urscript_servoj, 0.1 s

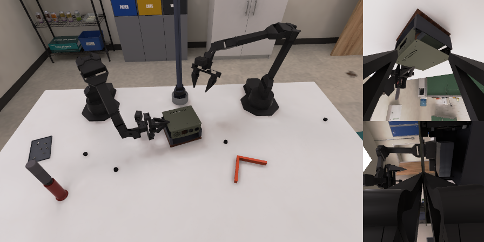R joints 36 29 116 103 80 124, 293 -63 110, -33 94 -2, 1 -2 -100, 1. L joints 93 -10 115 -34 59 69, 137 104 190, 46 -34 -82, 60 80 1, 66. Camera 974 6 810, -70 0 -71, 2 100 -2
servoj([0.6207, 0.5096, 2.0273, 1.7959, 1.3927, 2.1564]) # right
rq_move(251) # right
servoj([1.6260, -0.1724, 2.0000, -0.5851, 1.0339, 1.2073]) # left
rq_move(0) # left

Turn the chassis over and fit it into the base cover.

servoj([0.6208, 0.5144, 2.0226, 1.7943, 1.3921, 2.1564]) # right
rq_move(255) # right
servoj([1.6262, -0.1729, 2.0004, -0.5852, 1.0337, 1.2087]) # left
rq_move(1) # left
